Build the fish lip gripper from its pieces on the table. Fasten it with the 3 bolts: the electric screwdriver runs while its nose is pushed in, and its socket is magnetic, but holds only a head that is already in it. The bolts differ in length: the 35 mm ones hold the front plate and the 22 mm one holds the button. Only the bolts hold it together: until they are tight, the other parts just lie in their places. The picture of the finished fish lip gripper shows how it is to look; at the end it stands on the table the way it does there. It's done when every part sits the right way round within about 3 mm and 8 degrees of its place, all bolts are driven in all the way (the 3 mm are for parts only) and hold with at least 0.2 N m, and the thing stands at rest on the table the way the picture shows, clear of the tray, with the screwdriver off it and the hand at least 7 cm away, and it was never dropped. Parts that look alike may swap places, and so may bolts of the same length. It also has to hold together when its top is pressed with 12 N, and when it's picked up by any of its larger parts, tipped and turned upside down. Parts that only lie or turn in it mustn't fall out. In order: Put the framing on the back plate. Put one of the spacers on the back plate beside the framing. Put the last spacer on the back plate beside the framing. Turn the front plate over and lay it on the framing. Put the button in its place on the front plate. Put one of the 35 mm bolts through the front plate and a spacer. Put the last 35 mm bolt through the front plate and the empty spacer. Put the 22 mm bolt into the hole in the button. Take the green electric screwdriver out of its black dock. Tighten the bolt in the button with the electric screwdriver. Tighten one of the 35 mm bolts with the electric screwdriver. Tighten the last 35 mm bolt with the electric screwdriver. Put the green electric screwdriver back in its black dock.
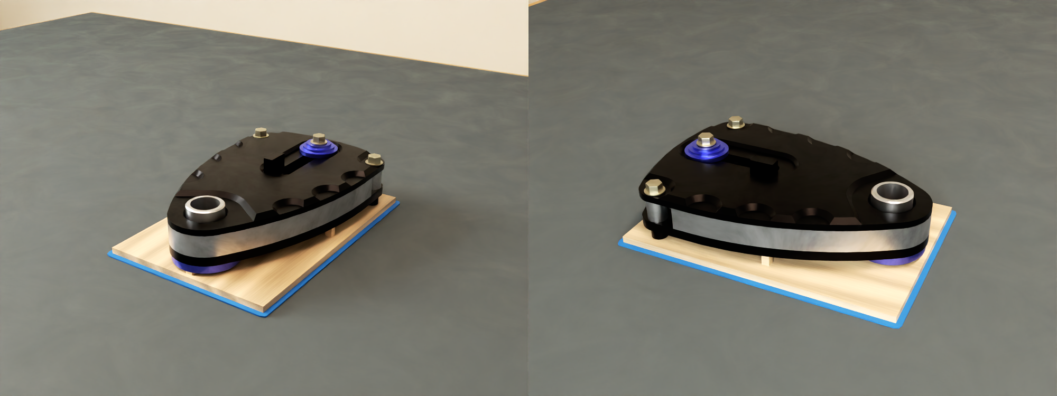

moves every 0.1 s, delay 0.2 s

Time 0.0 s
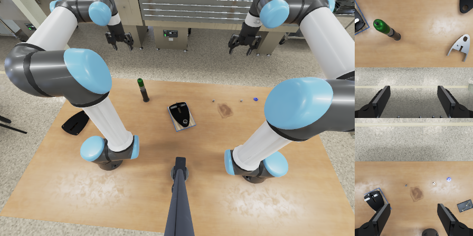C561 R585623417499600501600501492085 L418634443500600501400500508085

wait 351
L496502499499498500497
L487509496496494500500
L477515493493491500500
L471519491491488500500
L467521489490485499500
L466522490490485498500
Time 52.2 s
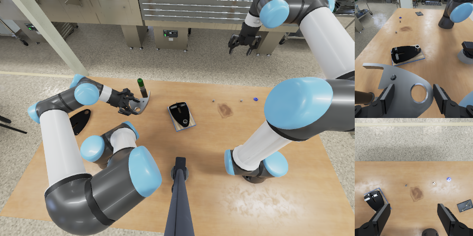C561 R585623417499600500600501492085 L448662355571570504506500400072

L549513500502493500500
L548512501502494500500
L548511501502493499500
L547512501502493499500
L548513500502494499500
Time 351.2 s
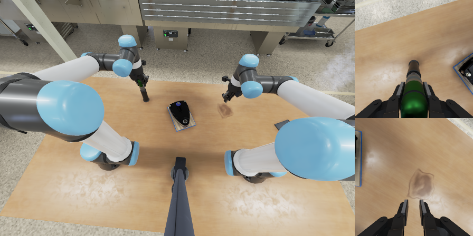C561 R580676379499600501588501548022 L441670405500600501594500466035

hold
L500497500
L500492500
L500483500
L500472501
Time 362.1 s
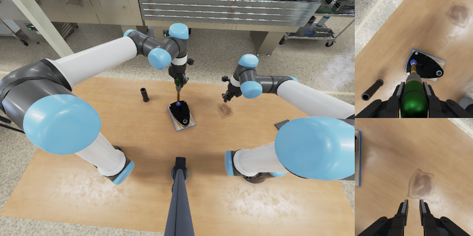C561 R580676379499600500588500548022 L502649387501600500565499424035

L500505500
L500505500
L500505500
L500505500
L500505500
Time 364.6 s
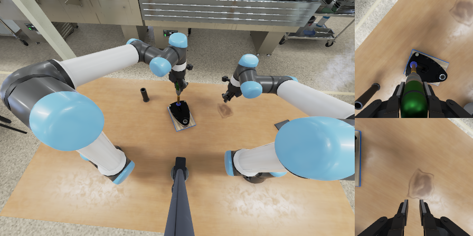C561 R580676379499600500588500548022 L502658387501600500565499424035

L500504499
hold
hold
L500504499
hold
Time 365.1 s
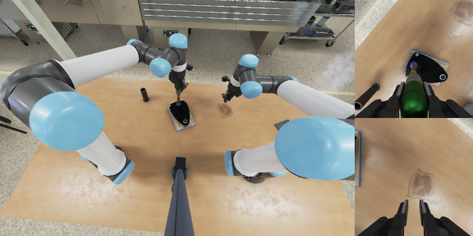C561 R580676379499600500588500548022 L502658387501600500565499424035

L500504499
hold
L500504499
hold
L499504499
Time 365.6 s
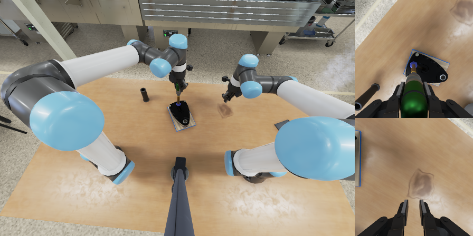C561 R580676379499600500588500548022 L502659387501600501565500424035

hold
L500504499
hold
L500504499
hold
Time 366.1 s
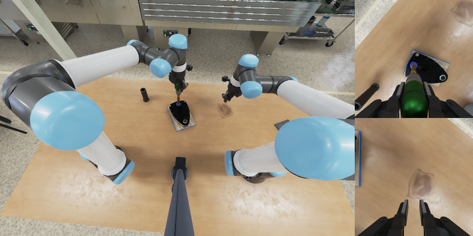C561 R580676379499600500588500548022 L502659387501600500565499424035

hold
hold
hold
hold
hold
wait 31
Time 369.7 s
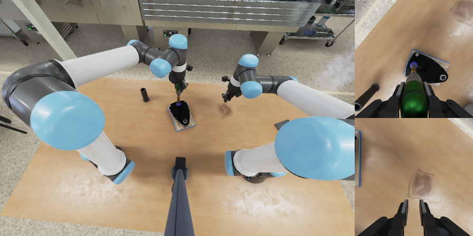C561 R580676379499600500588500548022 L502659387501600500565499424035

L500501499
L499493499
L502486500
L508483502
L516484506500500500500
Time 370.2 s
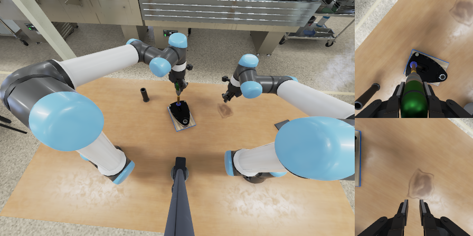C562 R580676377499600500588500547022 L503657385502600500564499423035

L524492511
L525500511
L517506507
L509507504501500499500
hold
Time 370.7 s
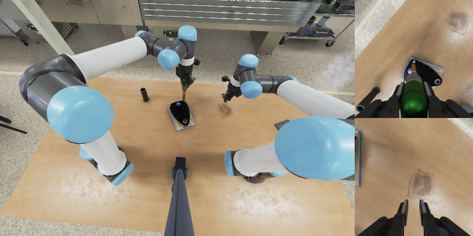C562 R580676377500600500588500547022 L513653389501600500564499423035

hold
hold
hold
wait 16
L500501500
L500503501
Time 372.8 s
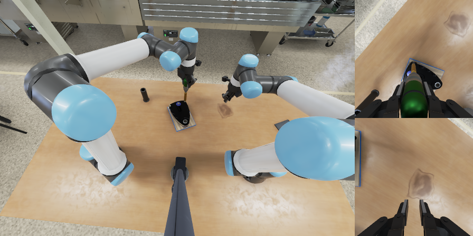C562 R580676377499600500588500547022 L514655390502600501564499423035

L500505502499500500500
L500506502
L500506500
L500506500
L500506500
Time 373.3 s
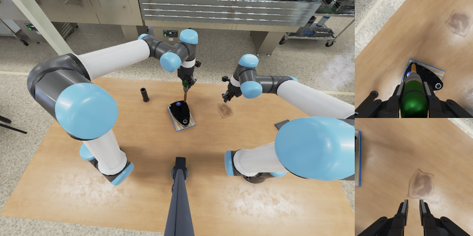C562 R580676377499600500588500547022 L514657390502600499564498423035

L500503500
L500503500
L500504500
L500504500
L500504500
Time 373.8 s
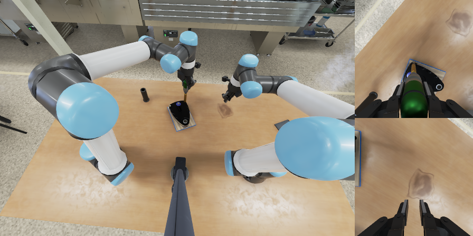C561 R580676379499600500588500548022 L514659392502600500565499424035

L500505499
hold
hold
L500504500
L500505500
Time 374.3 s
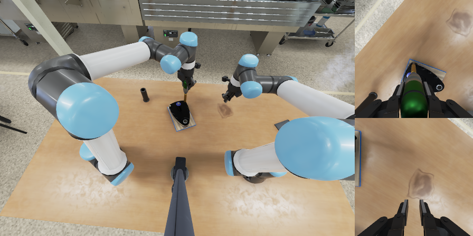C561 R580676379499600500588500548022 L514660392502600500565499424035

L500505500
hold
L500505500
hold
hold
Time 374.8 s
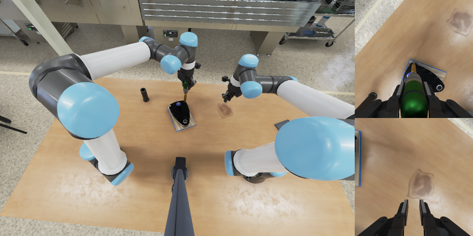C561 R580676379499600500588500548022 L514660392502600500565499424035

hold
L500505499
hold
hold
L500505500
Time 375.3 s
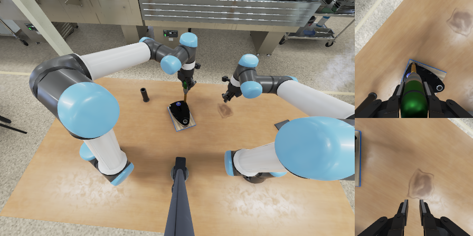C561 R580676379499600500588500548022 L514661392502600500565499424035

hold
hold
hold
L500505500
hold
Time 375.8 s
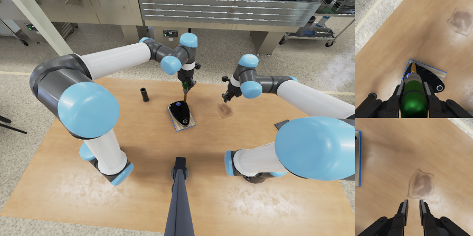C561 R580676379499600500588500548022 L514661392502600500565499424035

hold
hold
L499504499
L499504499
hold
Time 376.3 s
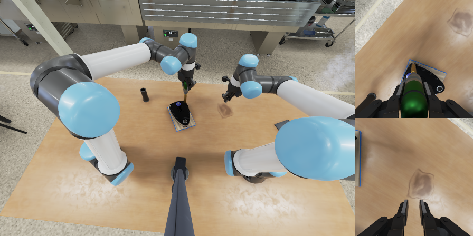C561 R580676379499600500588500548022 L514661393502600500566499425035

hold
hold
hold
hold
hold
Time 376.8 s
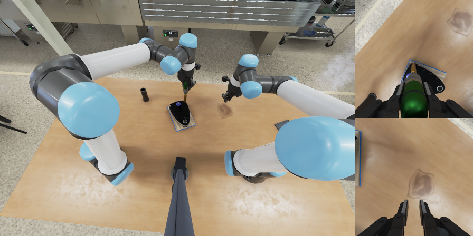C561 R580676379499600500588500548022 L514661392502600500565499424035

hold
hold
hold
hold
hold
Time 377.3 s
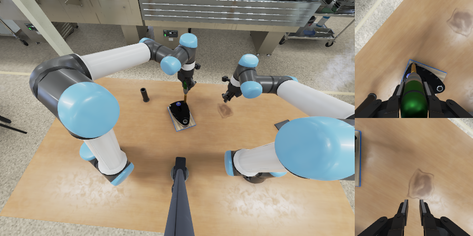C561 R580676379499600500588500548022 L514661392502600500565499424035

hold
hold
hold
hold
hold
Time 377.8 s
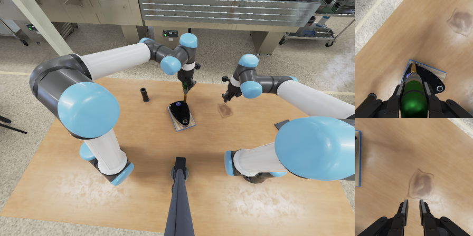C561 R580676379499600500588500548022 L514661392502600500565499424035

hold
hold
hold
hold
hold
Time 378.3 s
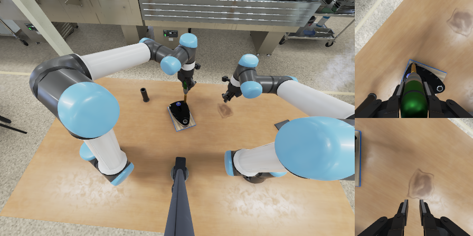C561 R580676379499600500588500548022 L514661392502600500565499424035

hold
hold
hold
hold
hold
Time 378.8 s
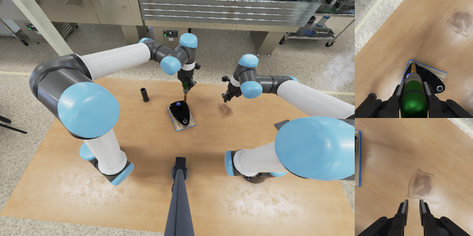C561 R580676379499600500588500548022 L514661392502600500565499424035

hold
hold
hold
hold
hold
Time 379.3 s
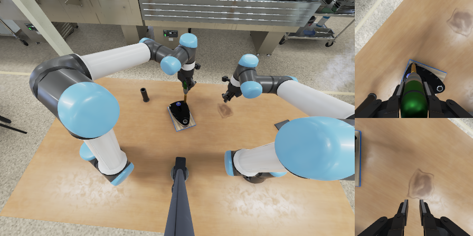C561 R580676379499600500588500548022 L514661392502600500565499424035

hold
hold
hold
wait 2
L499501499
L499493499
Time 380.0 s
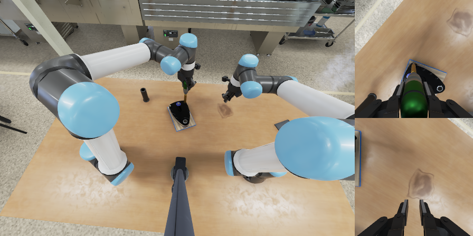C561 R580676379499600500588500548022 L514661392502600500565499424035

L499485499
L498479499
L492478497
L479486492
L467494489
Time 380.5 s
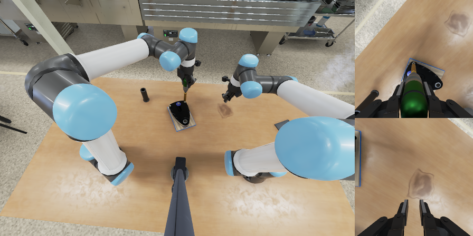C562 R580676377499600500588500547022 L514655390502600500564499423035

L462499487
L462500486
L464499486501500501500
L470500489
L480504493
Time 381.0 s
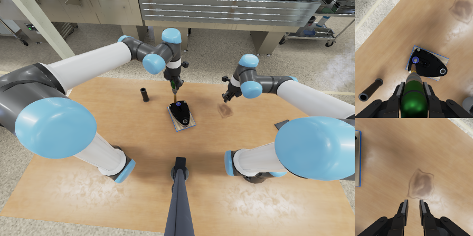C562 R580676377499600500588500547022 L495653384503600500564498423035

L490507497
hold
hold
hold
L500499500
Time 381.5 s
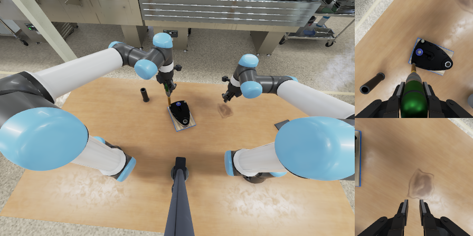C562 R580676377499600500588500547022 L488655381502600501564500423035

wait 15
L500500500
L501502501499500500500
L501505501
L501506501
L500505500
L500505500
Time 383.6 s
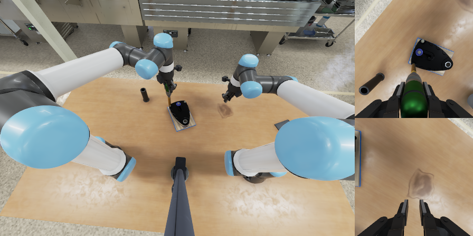C562 R580676377499600500588500547022 L488656381501600500564499423035

L500505500
L500505500
L500503500
L500504499
L500504499
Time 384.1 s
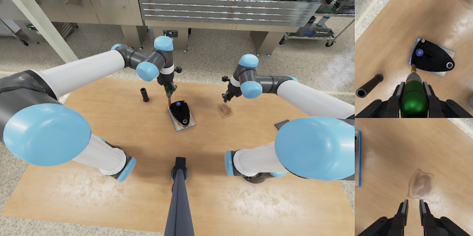C561 R580676379499600500588500548022 L487659383501600500565499424035

hold
L500504500
hold
L500504500
L500505499
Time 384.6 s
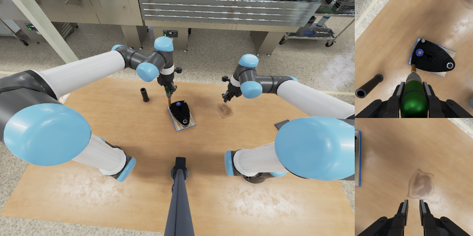C561 R580676379499600500588500548022 L487659383501600500565499424035

hold
hold
L500504500
hold
L500504500
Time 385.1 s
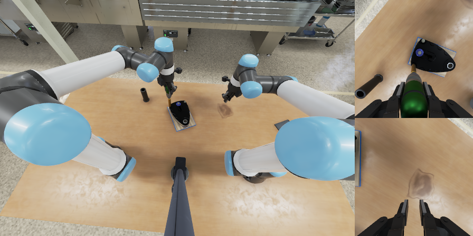C561 R580676379499600500588500548022 L487660383501600500565499424035

L500505500
hold
hold
L499504499
hold
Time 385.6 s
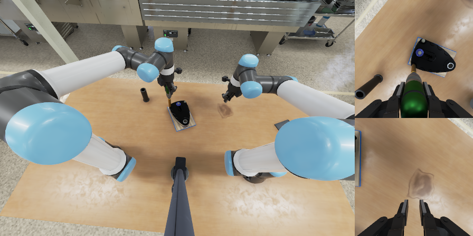C561 R580676379499600500588500548022 L487661383501600500565499424035

L500504500
L500505500
hold
hold
hold
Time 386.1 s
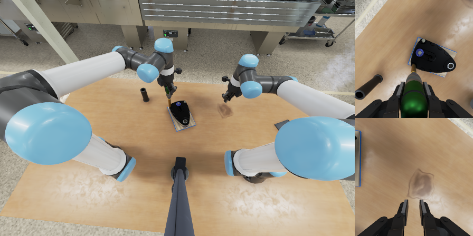C561 R580676379499600500588500548022 L487661383501600500565499424035

hold
L500505499
hold
hold
hold
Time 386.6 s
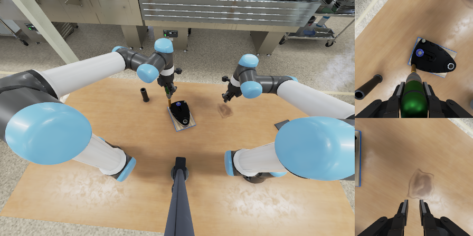C561 R580676379499600500588500548022 L487661383501600500565499424035

hold
hold
hold
hold
hold
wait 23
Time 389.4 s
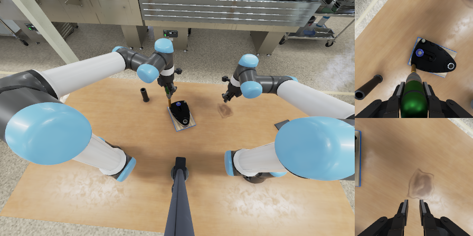C561 R580676379499600500588500548022 L487661383501600500565499424035

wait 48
L500504500
L500497500
L500487500
L500477499
L500468499
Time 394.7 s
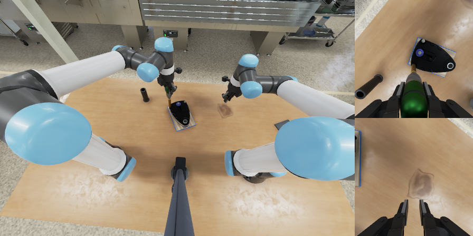C561 R580676379499600500588500548022 L487660383501600500565499424035

L495461502500498500500
L488458506499496500500
L475466512500492500500
L463479518500488500500
L457488522500486500500
